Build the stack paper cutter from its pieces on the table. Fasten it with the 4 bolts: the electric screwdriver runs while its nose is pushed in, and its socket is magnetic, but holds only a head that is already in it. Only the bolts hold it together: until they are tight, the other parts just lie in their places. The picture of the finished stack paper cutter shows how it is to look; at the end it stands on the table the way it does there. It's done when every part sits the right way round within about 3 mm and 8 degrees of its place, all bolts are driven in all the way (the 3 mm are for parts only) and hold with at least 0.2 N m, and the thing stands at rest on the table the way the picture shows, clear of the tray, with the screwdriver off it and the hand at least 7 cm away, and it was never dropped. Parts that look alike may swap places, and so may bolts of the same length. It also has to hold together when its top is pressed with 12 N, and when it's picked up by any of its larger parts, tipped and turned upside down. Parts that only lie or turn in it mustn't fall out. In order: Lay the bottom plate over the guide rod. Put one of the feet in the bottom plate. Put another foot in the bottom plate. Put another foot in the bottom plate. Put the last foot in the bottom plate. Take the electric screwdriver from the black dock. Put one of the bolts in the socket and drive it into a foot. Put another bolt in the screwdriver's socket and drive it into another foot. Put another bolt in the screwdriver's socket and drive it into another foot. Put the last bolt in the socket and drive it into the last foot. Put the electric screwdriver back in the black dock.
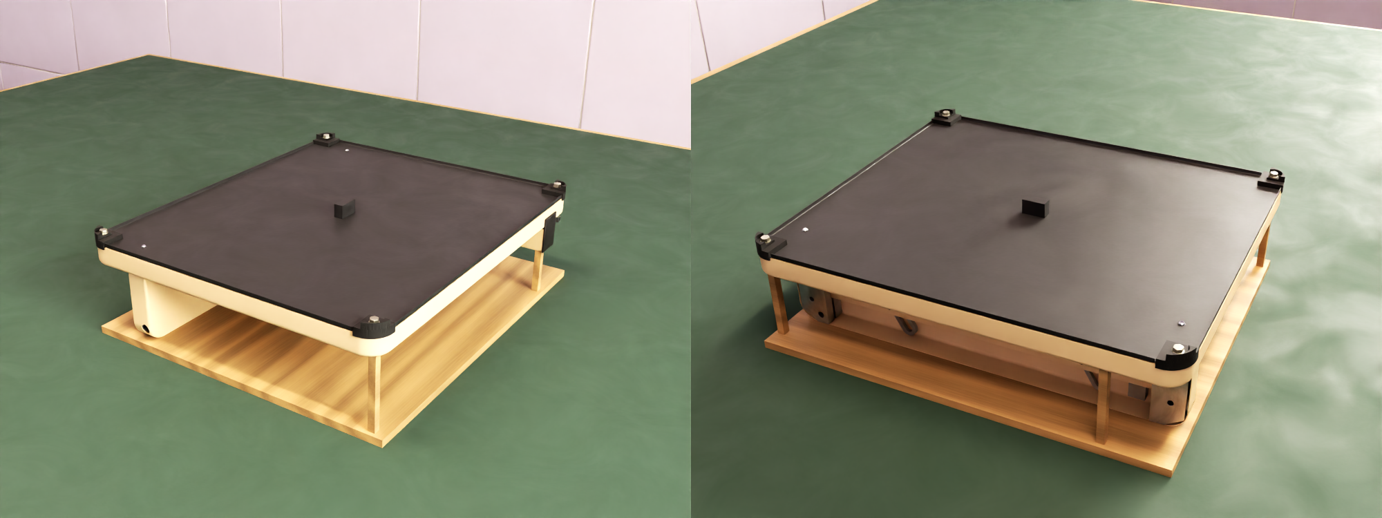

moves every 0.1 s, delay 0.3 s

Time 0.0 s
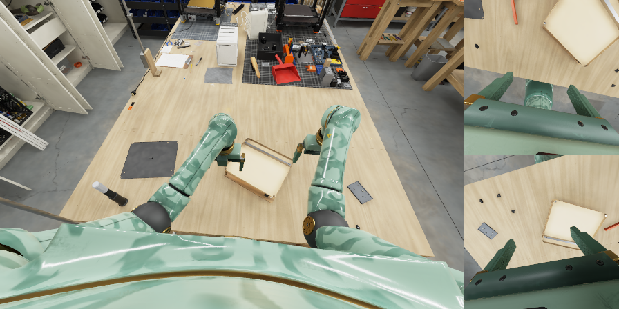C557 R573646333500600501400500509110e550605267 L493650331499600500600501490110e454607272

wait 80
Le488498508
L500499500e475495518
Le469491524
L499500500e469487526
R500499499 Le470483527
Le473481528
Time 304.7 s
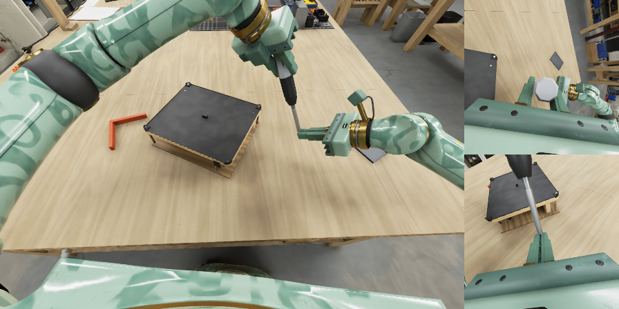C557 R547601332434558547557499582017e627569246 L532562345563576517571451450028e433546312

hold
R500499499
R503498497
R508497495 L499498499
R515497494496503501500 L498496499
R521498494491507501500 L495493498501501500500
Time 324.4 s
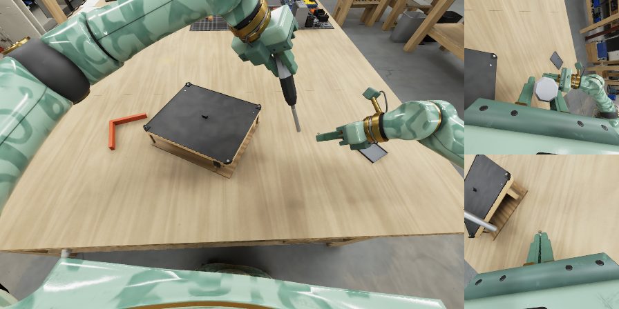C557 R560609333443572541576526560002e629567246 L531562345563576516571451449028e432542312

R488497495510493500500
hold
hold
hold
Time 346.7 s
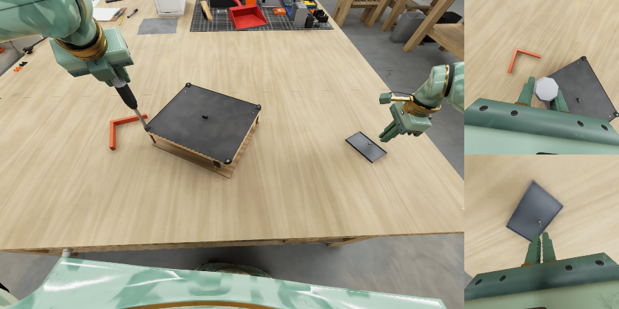C557 R627623343501600499518500598006e619554272 L431569347479586546592501540029e380529285

L500507500
hold
hold
L499507500
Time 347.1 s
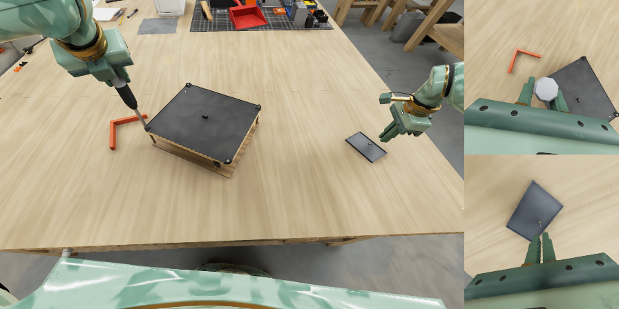C557 R627623343501600499518500598006e619554272 L431569347480586546592500540029e380529285

hold
hold
hold
L500508500
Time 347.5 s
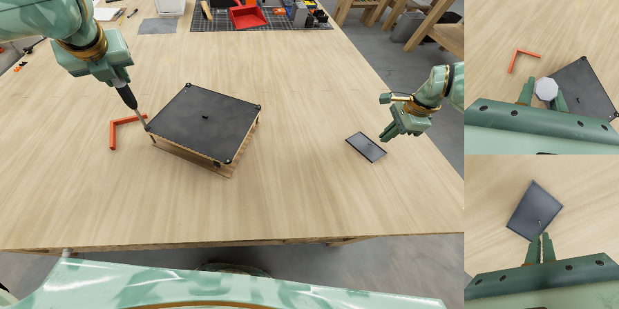C557 R627623343501600499518500598006e619554272 L431569347479586546592501540029e380529285

hold
hold
hold
hold
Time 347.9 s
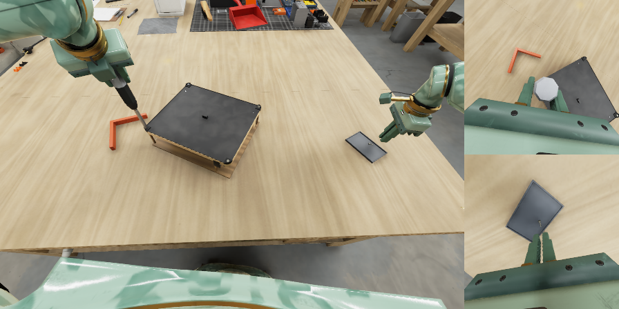C557 R627623343501600499518500598006e619554272 L431569347479586546592501540029e380529285

hold
hold
hold
hold
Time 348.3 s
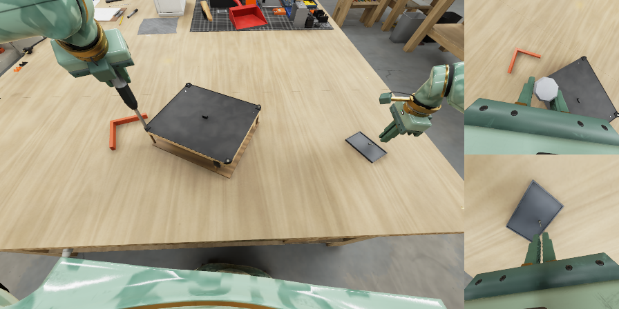C557 R627623343501600499518500598006e619554272 L431569347479586546592501540029e380529285

hold
hold
hold
hold
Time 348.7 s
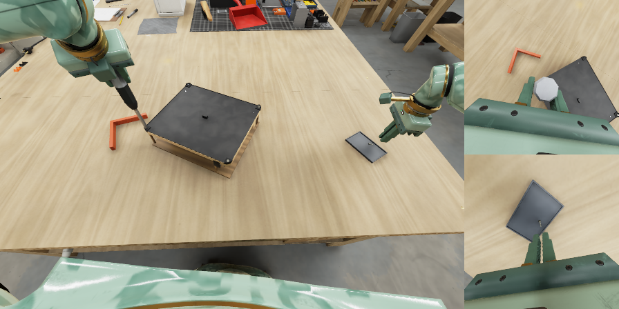C557 R627623343501600499518500598006e619554272 L431569347479586546592501540029e380529285

hold
hold
hold
hold
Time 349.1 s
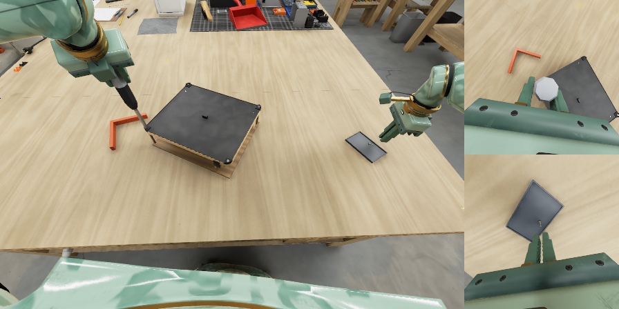C557 R627623343501600499518500598006e619554272 L431569347479586546592501540029e380529285

hold
R498502501500499500504
R494506502
R489511503500499500500
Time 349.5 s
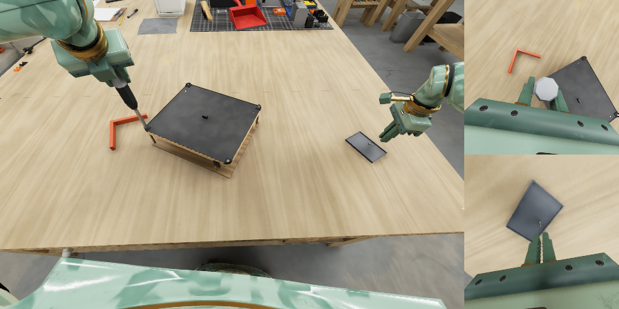C557 R627623343501600499518500598006e619554272 L431569347479586546592501540029e380529285

R485516503500499500500
R486517503500499500500
R492513501500499500500
R497508500
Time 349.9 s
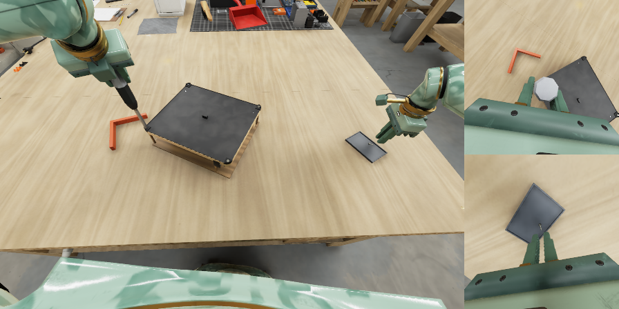C557 R624626343501600500517500599010e617557273 L431569347479586546592501540029e380529285

R499505500
R499503500
hold
hold
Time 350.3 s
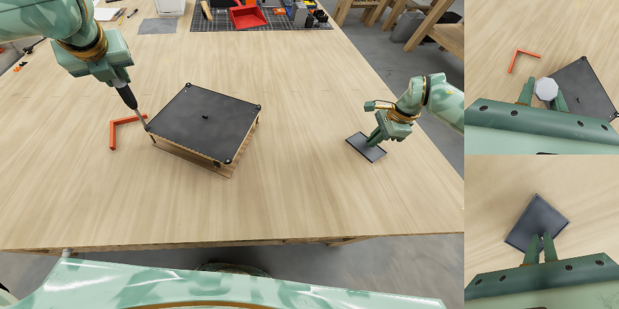C557 R621631344501600500516500599010e616559274 L431569347479586546592501540029e380529285

R500500501500500500496
hold
hold
hold
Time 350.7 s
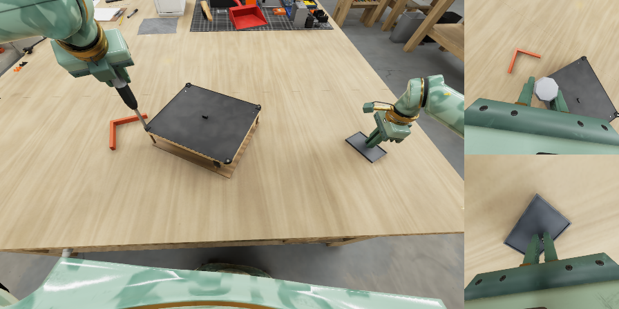C557 R621632344501600500516500599010e616559273 L431569347479586546592501540029e380529285

hold
R499500500
R497500499
R495500497
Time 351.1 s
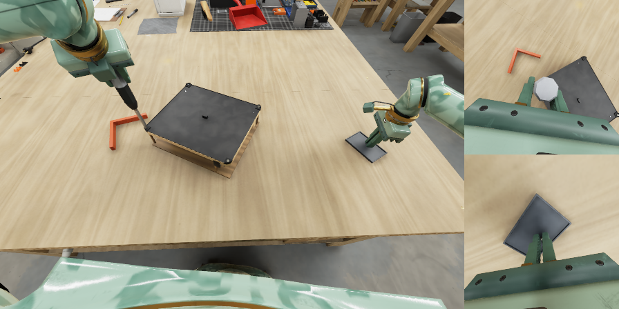C557 R621632344501600500516500599006e616559274 L431569347479586546592501540029e380529285

R493500497
R494500497
R496500498500500500505
R498500499
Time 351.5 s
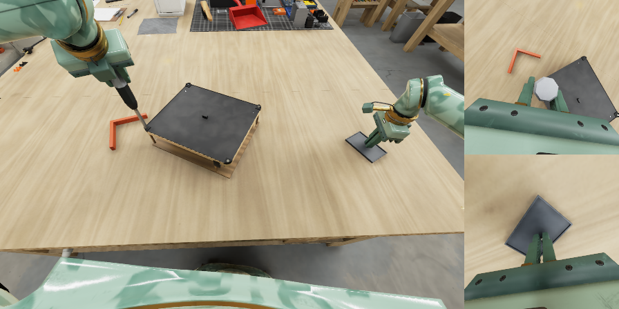C557 R619632343501600500516500599006e617559272 L431569347479586546592501540029e380529285

hold
hold
hold
R500496501
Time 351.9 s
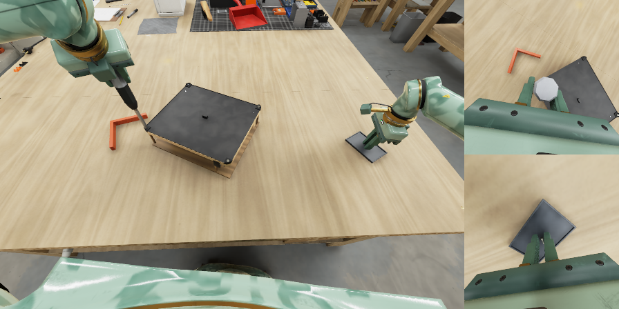C557 R618631342501600500516500599011e618559272 L431569347479586546592501540029e380529285

R501492500
R506486499
R510482499
R511484499
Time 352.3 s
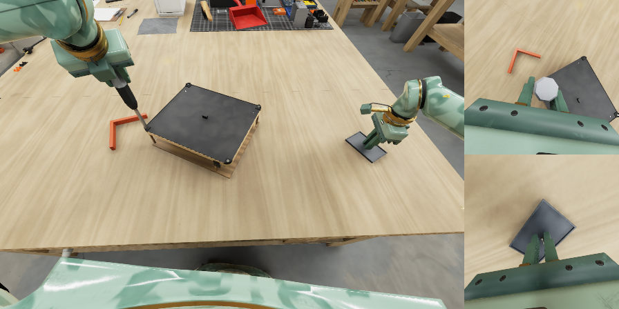C557 R618630342501600500516500599011e618558271 L431569347479586546592501540029e380529285

R510489499
R506494500
hold
hold
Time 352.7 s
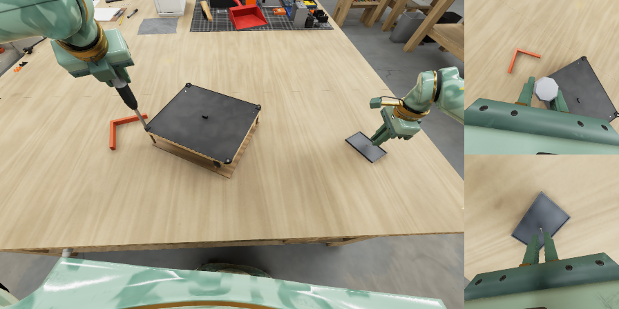C557 R622624341501600500516500599011e620555270 L431569347479586546592501540029e380529285

hold
hold
hold
hold
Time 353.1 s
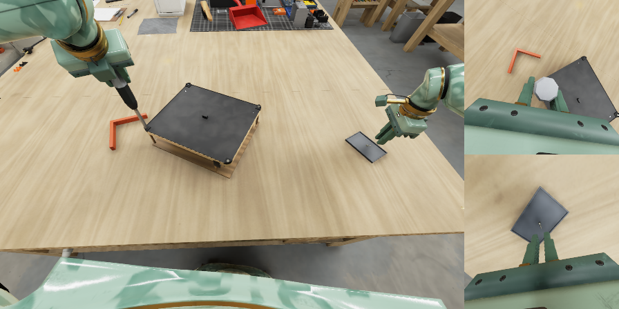C557 R623623341501600500516500599011e620555270 L431569347479586546592501540029e380529285

hold
hold
hold
hold
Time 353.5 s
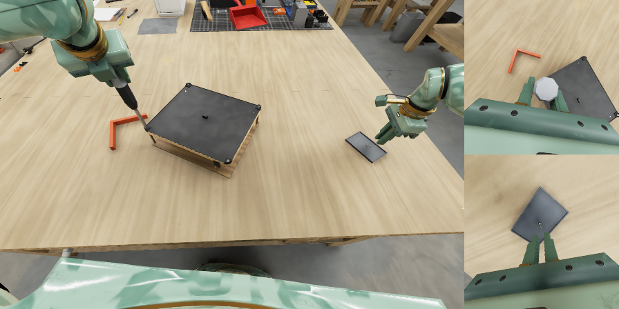C557 R623623341501600500516500599011e620555270 L431569347479586546592501540029e380529285

hold
hold
hold
hold
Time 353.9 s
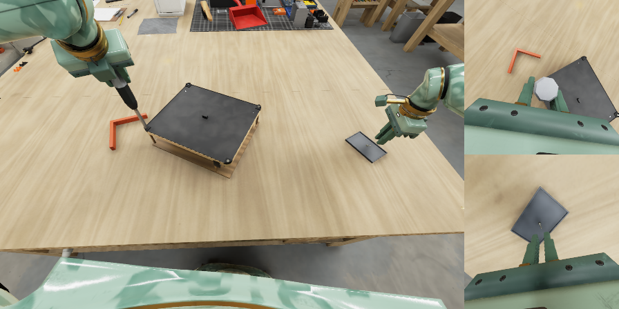C557 R623623341501600500516500599011e620555270 L431569347479586546592501540029e380529285

hold
hold
hold
hold
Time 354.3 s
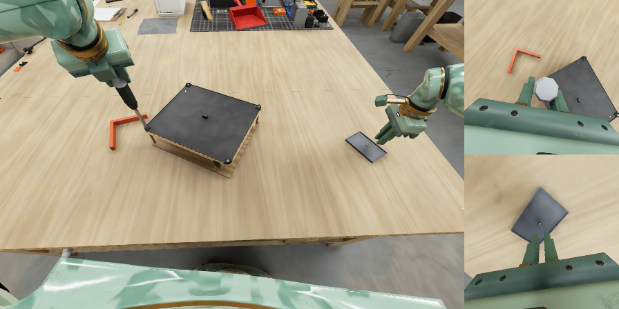C557 R623623341501600500516500599011e620555270 L431569347479586546592501540029e380529285

hold
hold
hold
hold
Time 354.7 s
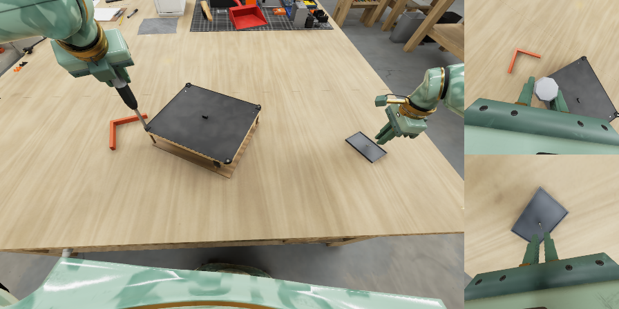C557 R623623341501600500516500599011e620555270 L431569347479586546592501540029e380529285

hold
hold
hold
hold
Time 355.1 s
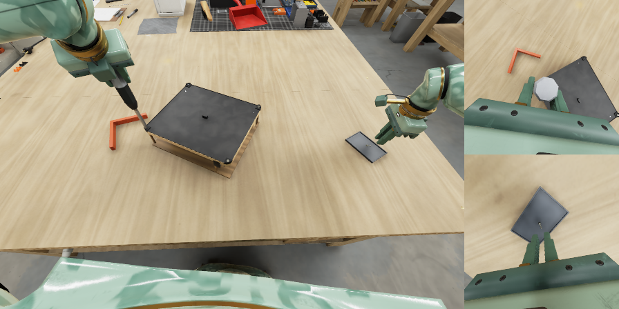C557 R623623341501600500516500599011e620555270 L431569347479586546592501540029e380529285

hold
hold
hold
hold
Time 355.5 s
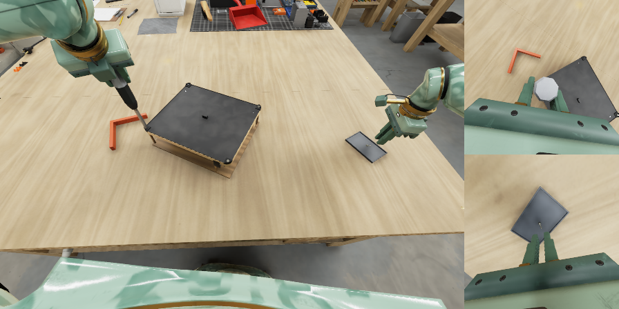C557 R623623341501600500516500599011e620555270 L431569347479586546592501540029e380529285

hold
hold
hold
hold
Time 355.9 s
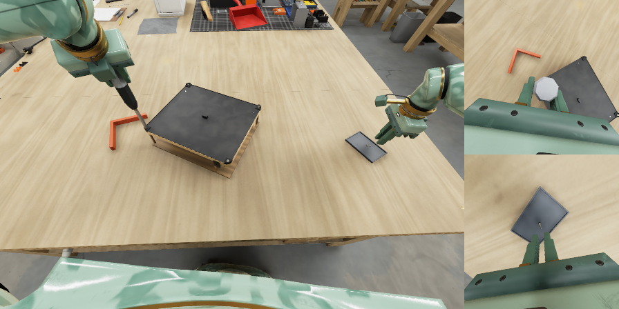C557 R623623341501600500516500599011e620555270 L431569347479586546592501540029e380529285

hold
hold
hold
hold
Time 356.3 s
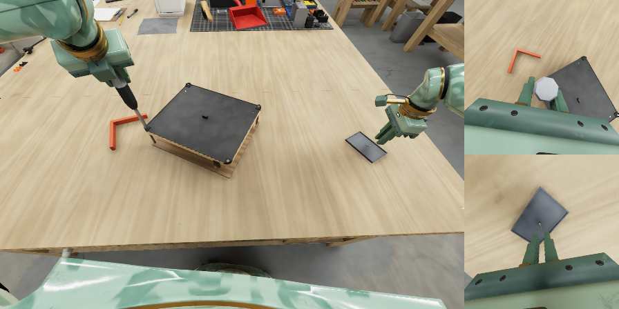C557 R623623341501600500516500599011e620555270 L431569347479586546592501540029e380529285

hold
hold
hold
hold
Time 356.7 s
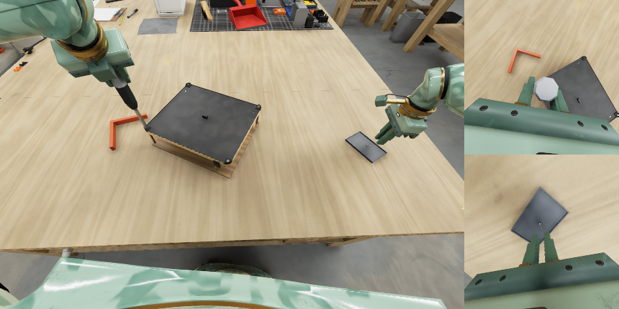C557 R623623341501600500516500599011e620555270 L431569347479586546592501540029e380529285

hold
hold
hold
hold
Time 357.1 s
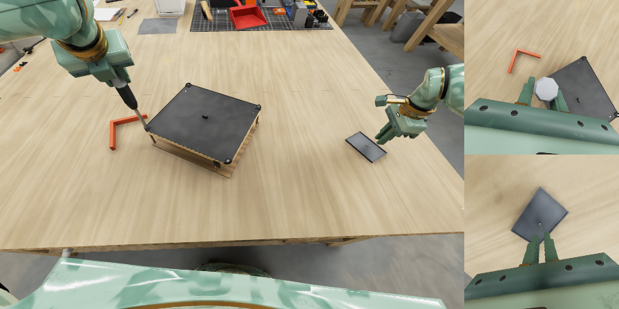C557 R623623341501600500516500599011e620555270 L431569347479586546592501540029e380529285

R500500500500500500497
R499503501500499500506
R497507501500497500500
R496512501499495500500
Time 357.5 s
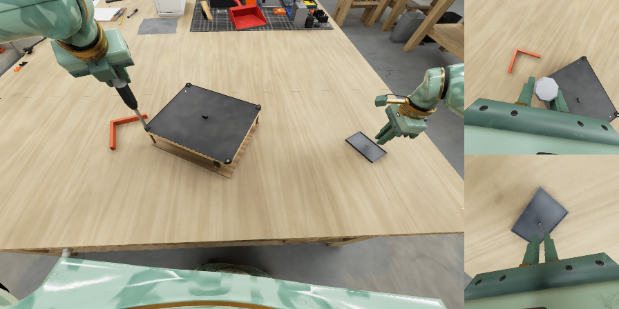C557 R623623341501600500516500599011e620555270 L431569347479586546592501540029e380529285

R496515501500494500500
R497513501500495500500
R498508500
R499506500
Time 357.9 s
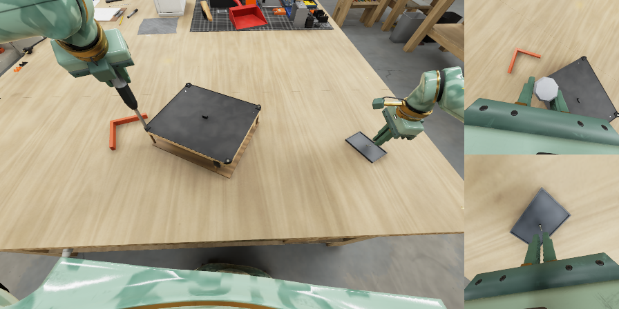C557 R622627341501600499511501599007e619557271 L431569347479586546592501540029e380529285

R500505501
R500504501
R500503501
hold
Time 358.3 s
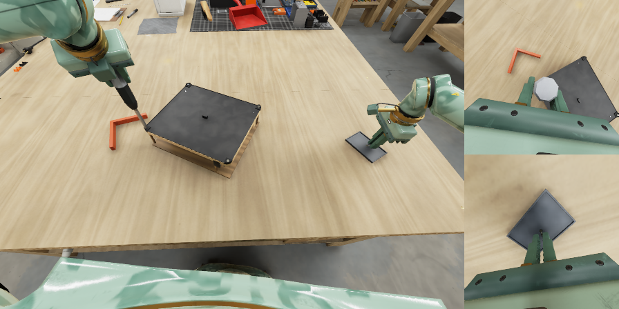C557 R622631341501600499507501600007e618558271 L431569347479586546592501540029e380529285

hold
R499500500500500500493
hold
hold
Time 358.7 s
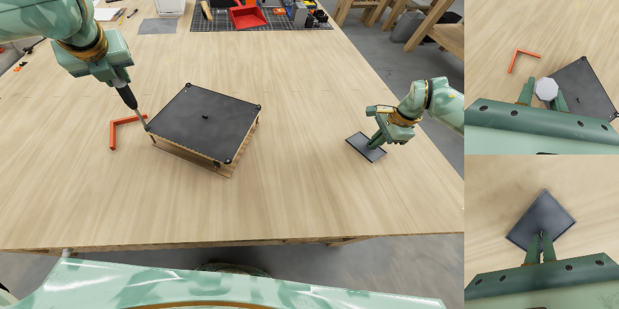C557 R622632342501600499507500600007e618558272 L431569347479586546592501540029e380529285

hold
hold
hold
hold
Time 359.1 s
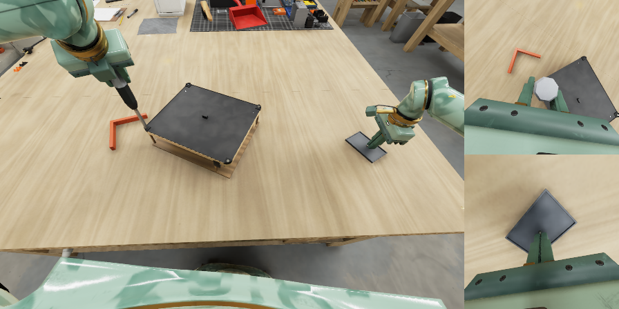C557 R622632341501600500507500600002e618558271 L431569347479586546592501540029e380529285

hold
hold
hold
hold
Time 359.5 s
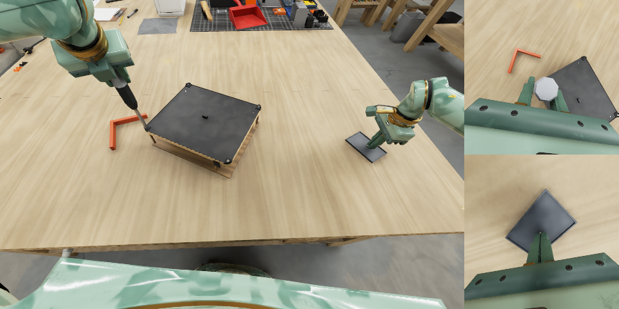C557 R622632341501600500507500600002e618558271 L431569347479586546592501540029e380529285

hold
hold
hold
hold
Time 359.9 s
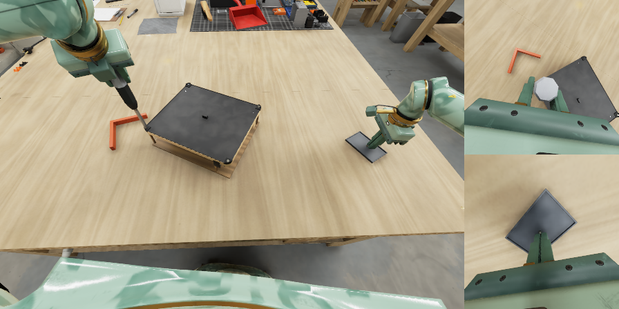C557 R622632341501600500507500600002e618558271 L431569347479586546592501540029e380529285

hold
hold
hold
hold
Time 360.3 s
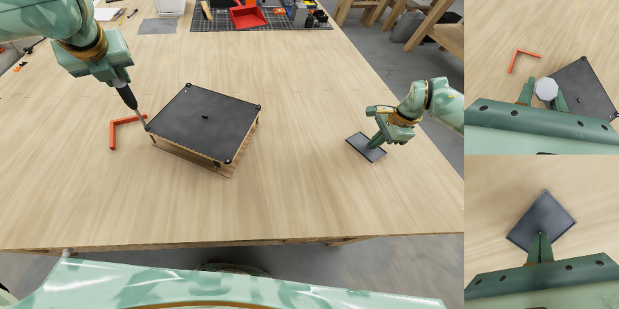C557 R622632341501600500507500600002e618558271 L431569347479586546592501540029e380529285

hold
hold
hold
hold
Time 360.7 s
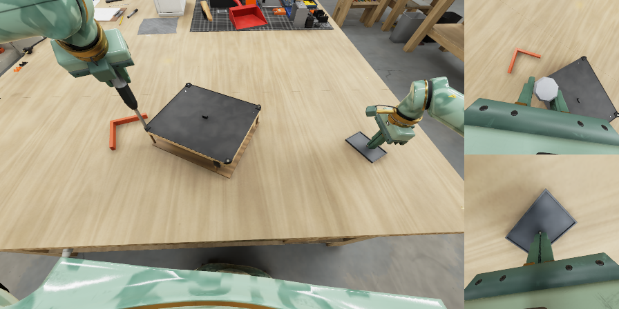C557 R622632341501600500507500600002e618558271 L431569347479586546592501540029e380529285

hold
hold
hold
hold
